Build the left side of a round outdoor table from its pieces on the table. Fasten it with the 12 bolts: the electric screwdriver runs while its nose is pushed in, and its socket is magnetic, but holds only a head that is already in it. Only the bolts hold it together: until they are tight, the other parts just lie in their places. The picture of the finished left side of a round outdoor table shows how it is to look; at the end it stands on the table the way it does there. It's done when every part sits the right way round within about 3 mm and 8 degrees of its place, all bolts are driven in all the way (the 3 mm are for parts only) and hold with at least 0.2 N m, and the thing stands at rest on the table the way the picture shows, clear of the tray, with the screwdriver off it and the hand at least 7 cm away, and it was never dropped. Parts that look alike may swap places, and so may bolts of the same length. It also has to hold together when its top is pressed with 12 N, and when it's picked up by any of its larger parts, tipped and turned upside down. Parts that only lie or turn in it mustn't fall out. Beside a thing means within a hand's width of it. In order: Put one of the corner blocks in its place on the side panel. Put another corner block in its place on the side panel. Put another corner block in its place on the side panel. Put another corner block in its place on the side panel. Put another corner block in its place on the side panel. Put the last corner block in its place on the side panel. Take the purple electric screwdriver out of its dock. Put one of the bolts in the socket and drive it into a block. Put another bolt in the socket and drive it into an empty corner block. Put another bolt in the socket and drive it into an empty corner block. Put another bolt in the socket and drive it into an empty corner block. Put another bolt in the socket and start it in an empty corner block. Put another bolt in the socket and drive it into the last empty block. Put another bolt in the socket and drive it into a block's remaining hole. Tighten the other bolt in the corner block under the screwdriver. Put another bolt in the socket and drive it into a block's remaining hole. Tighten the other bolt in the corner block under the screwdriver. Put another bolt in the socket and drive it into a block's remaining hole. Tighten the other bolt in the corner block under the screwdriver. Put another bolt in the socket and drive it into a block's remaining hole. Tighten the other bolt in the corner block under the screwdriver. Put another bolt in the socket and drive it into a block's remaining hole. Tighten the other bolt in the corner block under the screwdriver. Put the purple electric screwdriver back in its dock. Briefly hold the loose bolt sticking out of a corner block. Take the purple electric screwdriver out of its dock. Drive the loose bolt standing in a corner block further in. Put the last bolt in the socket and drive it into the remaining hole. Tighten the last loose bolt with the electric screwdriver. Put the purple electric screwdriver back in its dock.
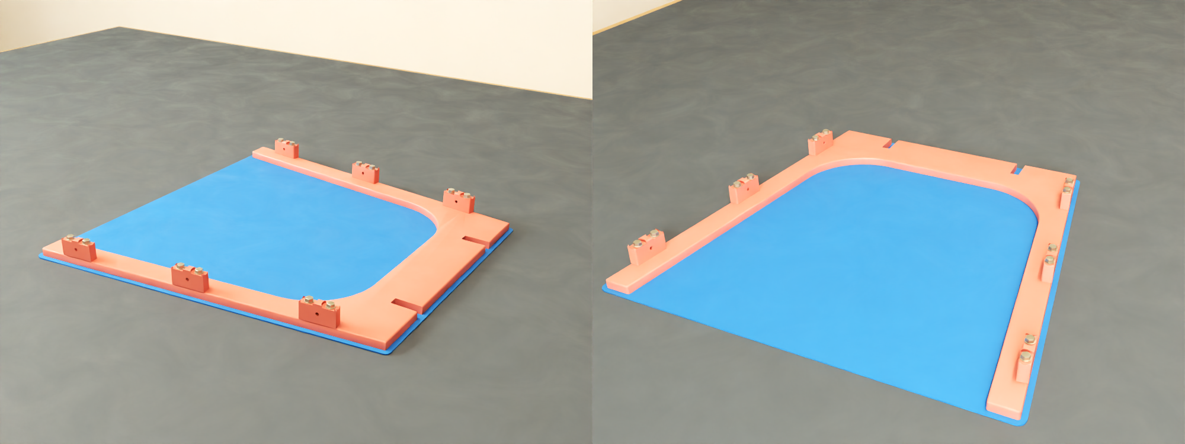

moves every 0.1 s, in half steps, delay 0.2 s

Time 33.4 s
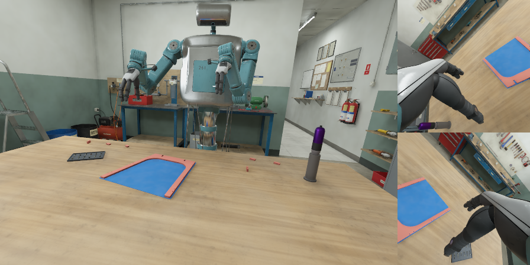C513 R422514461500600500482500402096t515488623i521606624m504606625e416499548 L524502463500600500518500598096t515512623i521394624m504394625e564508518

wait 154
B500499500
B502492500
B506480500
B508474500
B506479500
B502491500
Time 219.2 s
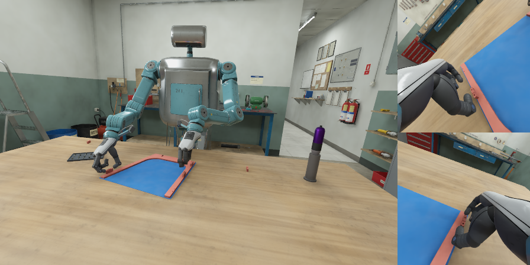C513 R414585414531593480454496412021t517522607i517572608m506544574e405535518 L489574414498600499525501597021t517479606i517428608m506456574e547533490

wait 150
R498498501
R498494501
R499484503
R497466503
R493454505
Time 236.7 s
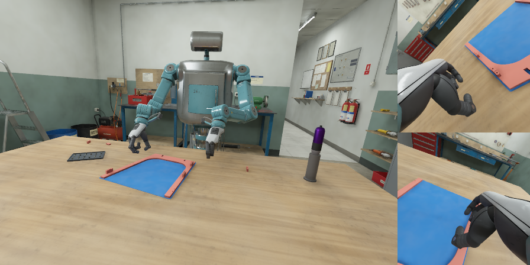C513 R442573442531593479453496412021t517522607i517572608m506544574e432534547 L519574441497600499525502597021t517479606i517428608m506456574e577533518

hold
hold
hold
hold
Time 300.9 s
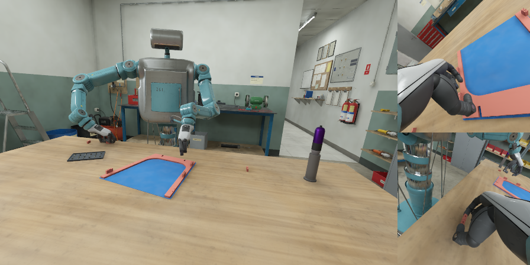C513 R368585507508593536599497484014t518527606i517567608m507545563e317498542 L484574444498600498499501600021t517479606i517428608m506456574e520533533

R518480481485518487500
R522484475484522483500
R524486470483526481500
R524488470483528481500
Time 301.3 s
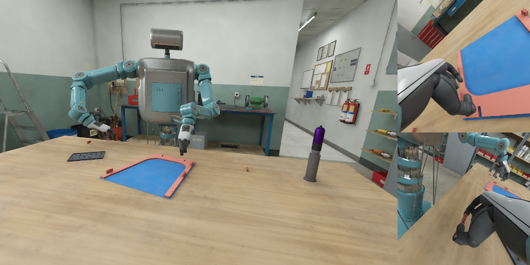C513 R371580503519595526596488474014t518527606i517567607m507545563e315495545 L484574444498600498499502600021t517479606i517428608m506456574e520533533

R524492470483528481500
R527496468484528483500
R530498469486530482500
R528500470488530483500
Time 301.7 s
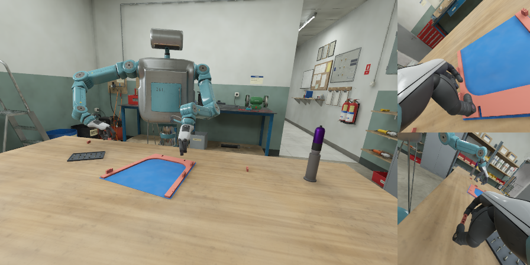C513 R377578496536593509586471458014t518527606i517567607m507545563e315496549 L484574444498600498499501600021t517479606i517428608m506456574e520533533

R527502468488530483500
R528502466489532485500
R529502467492534486500
R531500467494534485500
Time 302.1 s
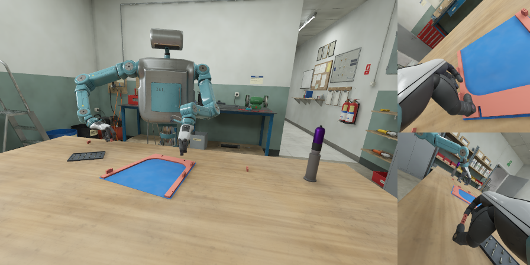C513 R383577488547588492571457443014t518527606i517567607m507545563e316502552 L484574444498600498499501600021t517479606i517428608m506456574e520533533

R531502467495534485500
R530502465496534486500
R533500466499534487500
R533500466501534488500
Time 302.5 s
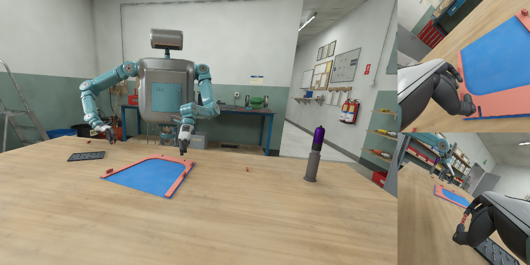C513 R390578480552582476549449430014t518527606i517567607m507545563e321514558 L484574444498600499499501600021t517479606i517428608m506456574e520533533

R530500465502534490500
R530498465504534489500
R532498464507536490500
R536500462509536491500
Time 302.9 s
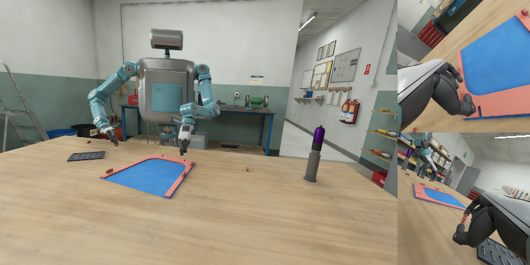C513 R397577472551578464526446420014t518527606i517567607m507545563e331527564 L484574444498600499499501600021t517479606i517428608m506456574e520533533

R538500461510534493500
R536500462512532492500e599558511
R535498460515532494500
R535498460517532495500
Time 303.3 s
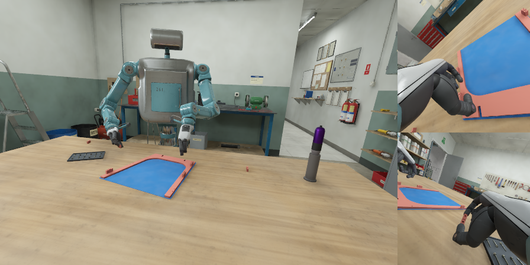C513 R404577464546578458501452412013t518528606i517567607m507545563e349540568 L484574444498600499499501600021t517479606i517428608m506456574e520533533

R537498460520530496500e597532477
R536498458523530497500e586522462
R536500458523528498500e574512450
R538502457525526498500e563502439
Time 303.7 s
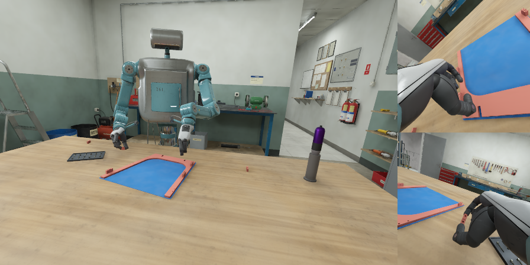C513 R411578455540582459478465409013t518528606i517567607m507545563e370547563 L484574444498600499499501600021t517479606i517428608m506456574e520533533

R538504457526524499500e554494430
R535506460526522499500e546486425
R530504465524520500500e534482428
R524502470522516501500e524480435
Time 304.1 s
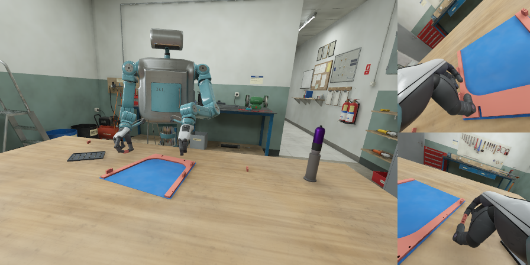C513 R419579446535588468461483410013t518528606i517567607m507545563e382546548 L484574444498600498499502600021t517479606i517428608m506456574e520533533

R516504477518510501500e515482450
R511504486511506500500
Re502494484
R502500499501500502500
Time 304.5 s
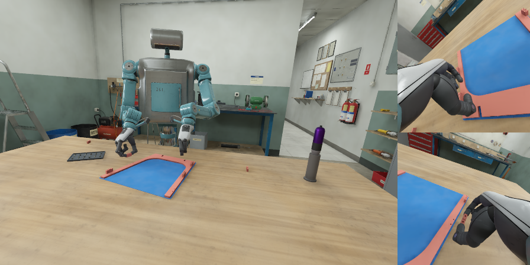C513 R424580441532592478451496413013t518528606i517567607m507545563e386543538 L484574444498600498499501600021t517479606i517428608m506456574e520533533

hold
hold
hold
hold
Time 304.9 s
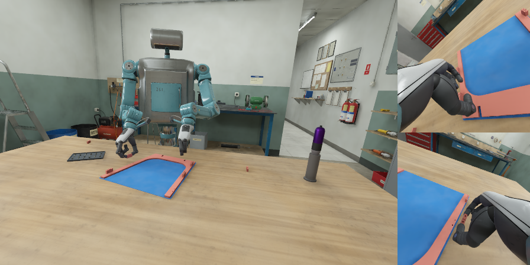C513 R424580441531593479451497413013t518528606i517567607m507545563e386543537 L484574444498600498499501600021t517479606i517428608m506456574e520533533

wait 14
R501500497
R505502496e497496493
R508506494501502497500
R512512492e499492483
R516516491501500497500
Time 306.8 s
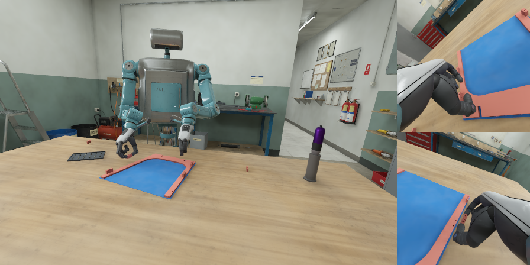C513 R425581440531593479450497413013t518528606i517567607m507545563e386542536 L484574444498600498499502600021t517479606i517428608m506456574e520533533

R511516491502500499500e499492483
R508514494
R503510497e491496489
R502508499
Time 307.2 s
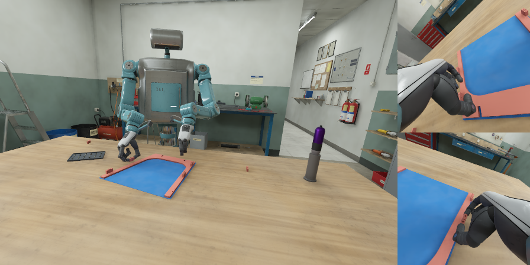C513 R427584438532593480450499413013t518528606i517567607m507545563e386540532 L484574444498600499499501600021t517479606i517428608m506456574e520533533

hold
hold
hold
hold
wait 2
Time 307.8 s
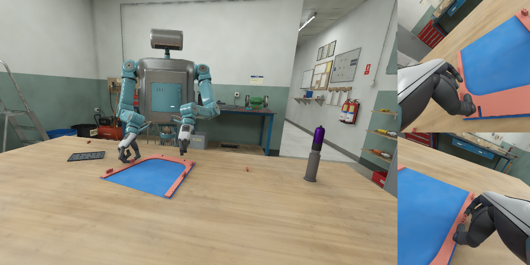C513 R428585438532593480450499413013t518528606i517567607m507545563e385540531 L484574444498600498499501600021t517479606i517428608m506456574e520533533

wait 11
Re491496495
R501502502
R500504500499502498500e488494492
R501504502
R500502500
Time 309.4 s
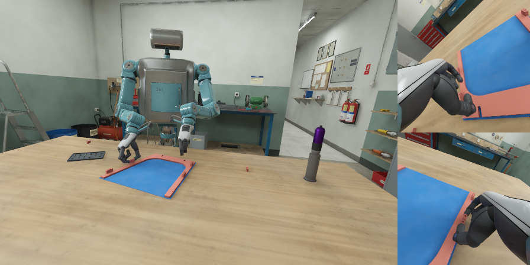C513 R428585438533592480450499414013t518528606i517566607m507545563e383539530 L484574444498600498499501600021t517479606i517428608m506456574e520533533

R501504502502500499500
hold
R500502500
R500502500
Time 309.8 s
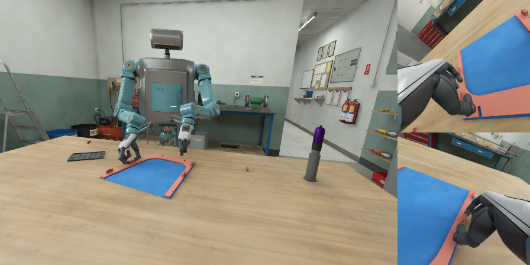C513 R428586438533592480449500414013t518528606i517567607m507545563e383539530 L484574444498600499499501600021t517479606i517428608m506456574e520533533

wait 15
Rt500503499i500497499
Rt500499500i500499500
Ri500501500
Rt500498500i500502500
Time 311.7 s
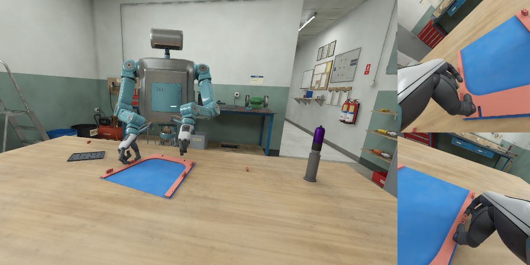C513 R428586438533592480449500414014t518527606i517567607m507545563e383539530 L484574444498600498499501600021t517479606i517428608m506456574e520533533

Rt500498500i500503500
Rt500497501i500503500
Rt499496500i499503500m500500501
Rm500499505
Rm500499506
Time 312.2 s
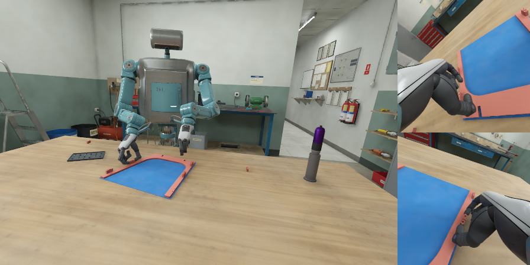C513 R428586438533592480449500414019t518524607i517570608m507545563e383539530 L484574444498600498499501600021t517479606i517428608m506456574e520533533

Rm500500506
Rm500500506
Rm500499505
Rm500499504
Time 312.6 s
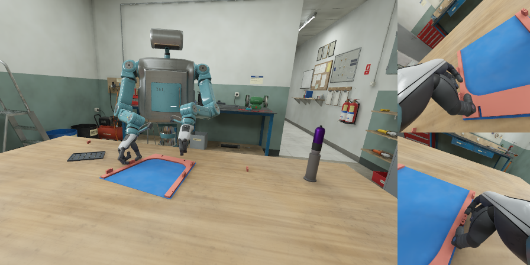C513 R428586438533592480449500414022t517522606i517572608m507544569e383539530 L484574444498600498499501600021t517479606i517428608m506456574e520533533

hold
hold
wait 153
R500494500
R498486501
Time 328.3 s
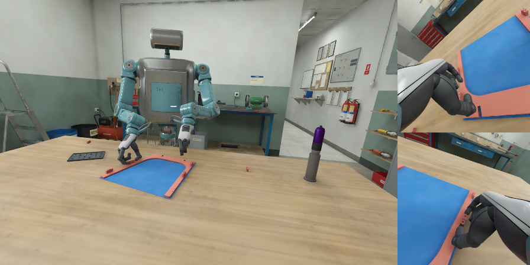C513 R428586438533592480449500414021t517522606i517572608m507543574e383539530 L484574444498600498499501600021t517479606i517428608m506456574e520533533

R493474505e475496493
R487466510500498500500t500501500e459494492
R472458517499496498500
R457456526498494496500
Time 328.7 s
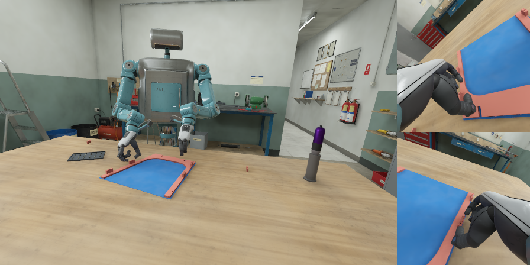C513 R426581439533592480450499414021t517522606i517572608m507543574e378539529 L484574444498600499499501600021t517479606i517428608m506456574e520533533

R436468539498492495500
R422482550499488492500e400496551
R413490556498486490500
R410494558498486490500
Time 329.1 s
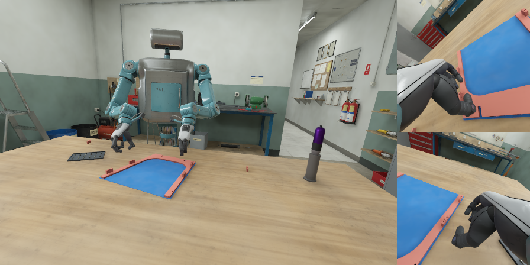C513 R414574448538591481455500411020t517522606i517572608m507543574e362539537 L484574444498600498499501600021t517479606i517428608m506456574e520533533

R410498559498488490500
R412500559498488490500
R410502558498486490500
R407502557498486490500e398416556
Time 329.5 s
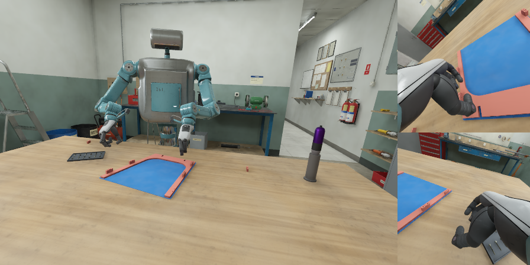C513 R395573460546587483464501407020t517522606i517572608m507543574e339532552 L484574444498600499499501600021t517479606i517428608m506456574e520533533

R404504556499486487500
R405504557500486489500
R405502557498486490500
R408500558498486490500
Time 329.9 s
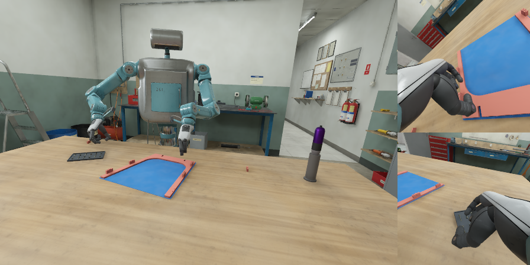C513 R375573473554583487474502403020t517522606i517572608m507543574e319512563 L484574444498600498499501600021t517479606i517428608m506456574e520533533

R409498556498488490500
R411500555498488490500
R420502555498486490500e486402454
R427502552498486490500e498416431
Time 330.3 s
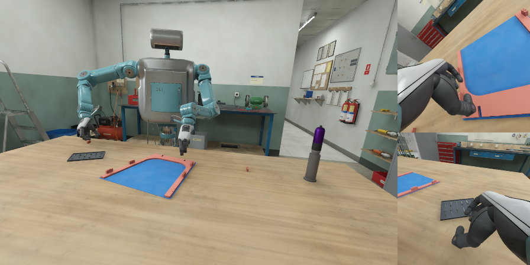C513 R356573485561579490483501401020t517522606i517572608m507543574e310487563 L484574444498600498499501600021t517479606i517428608m506456574e520533533

R419504549496488491500
R414508553496488491500
R418510556498488490500e497524532
R426514550499488492500
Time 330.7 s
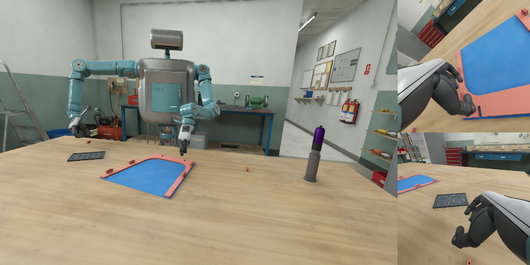C513 R339574496567574494493499400020t517522606i517572608m507543574e310477554 L484574444498600499499501600021t517479606i517428608m506456574e520533533

R445516540500492496500
R466514526501496497500
R483508512501498497500
hold
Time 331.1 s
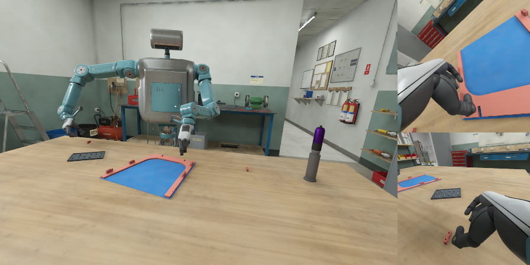C513 R326576505570571498499498400020t517522606i517572608m507543574e310485563 L484574444498600498499501600021t517479606i517428608m506456574e520533533

hold
hold
hold
hold
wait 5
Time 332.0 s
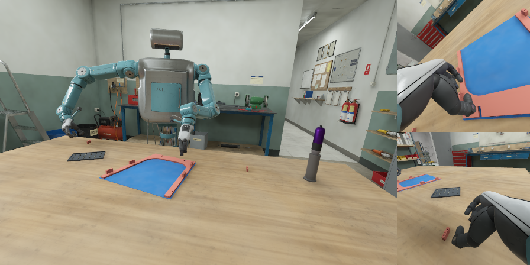C513 R326577505571571498499499400020t517522606i517572608m507543574e310486563 L484574444498600498499501600021t517479606i517428608m506456574e520533533

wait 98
R501502502500498500500
R503504503500496500500
R505504502500494500500
hold
hold
hold
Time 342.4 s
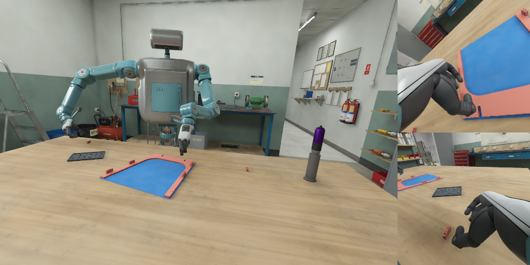C513 R327577506571571500502499400020t517522606i517572608m507543574e310488564 L484574444498600498499501600021t517479606i517428608m506456574e520533533

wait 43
R503502501
R508504503
R516508506500502500500
R526514508e501504513
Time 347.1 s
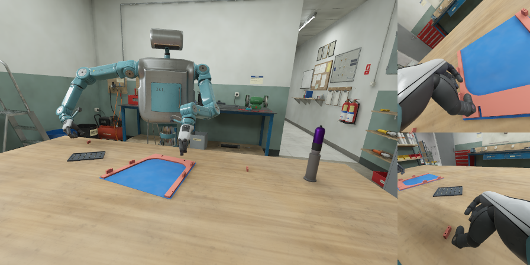C513 R327578506571571501502499400020t517522606i517572608m507543574e310488564 L484574444498600498499501600021t517479606i517428608m506456574e520533533

R533520511500502500500
R536524512500504500500
R532526512
R524524509
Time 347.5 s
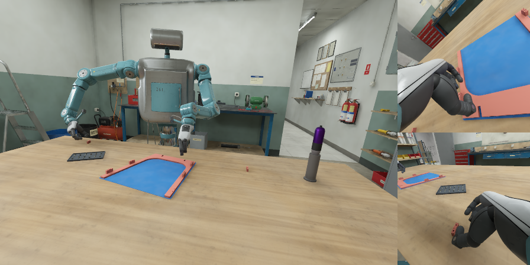C513 R334582508571571499500499400020t517522606i517572608m507543574e310490567 L484574444498600498499501600021t517479606i517428608m506456574e520533533

R515520504
R507516501
R502510499
hold
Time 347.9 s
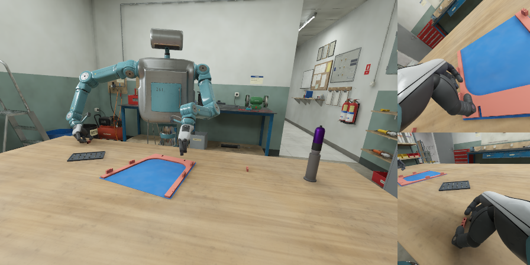C513 R337586510571571499500499400020t517522606i517572608m507543574e312494569 L484574444498600499499501600021t517479606i517428608m506456574e520533533

hold
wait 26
R501502502
R499504503
R499506503500498500500t501504500i501495500
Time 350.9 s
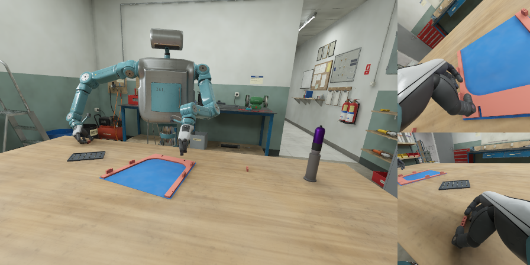C513 R337587509571571499500499400020t517522606i517572608m507543574e312495569 L484574444498600498499501600021t517479606i517428608m506456574e520533533

hold
Ri501495500
Rt500503500i500495500
Rt499498500i500499500
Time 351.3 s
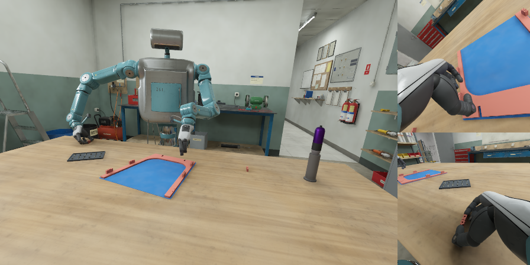C513 R337588510571571499501499400015t517525606i517568608m507543574e312496569 L484574444498600498499501600021t517479606i517428608m506456574e520533533

Rt499501499i500498499m500500499
Rt500503498i501496497m500500497
Rt501505498
Rt501506498i501494498m500500497
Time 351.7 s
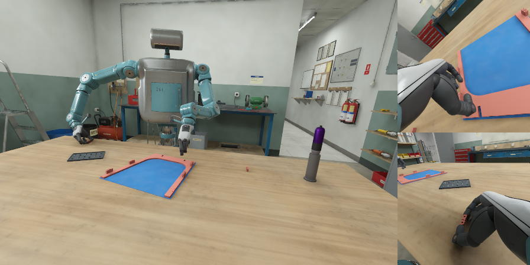C513 R337588510571571499500499400015t517525606i517566608m507543573e312496569 L484574444498600498499501600021t517479606i517428608m506456574e520533533

Rt500505499m500500497
Rm500500497
Rm500500497
Rm500500497
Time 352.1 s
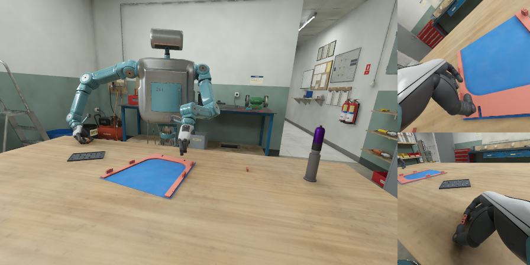C513 R337588510571571499500499400013t517526606i517566607m507544569e312496569 L484574444498600498499501600021t517479606i517428608m506456574e520533533

Rt500505498m500500497
Rm500500497
Rm500500497
Rm500501498
hold
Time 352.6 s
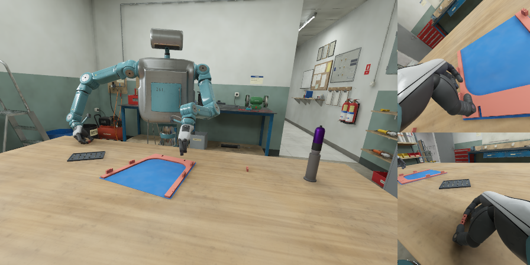C513 R337588510571571499500499400013t517527607i517566608m507544564e312496569 L484574444498600498499501600021t517479606i517428608m506456574e520533533

Rm500501499
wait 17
R500498500
R500494500
R500488500
R504480498
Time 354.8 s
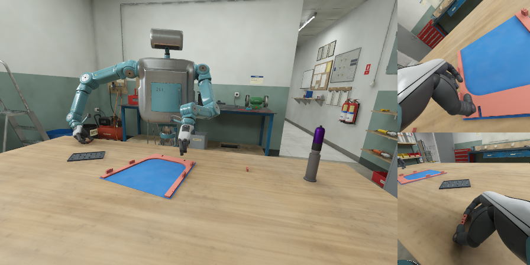C513 R337587510571571499500499400014t517527607i517566608m507545563e312495569 L484574444498600498499501600021t517479606i517428608m506456574e520533533

R512474497500502500500
R527468488500506500500
R544466481500508500500
R566472471500510500500e497482503
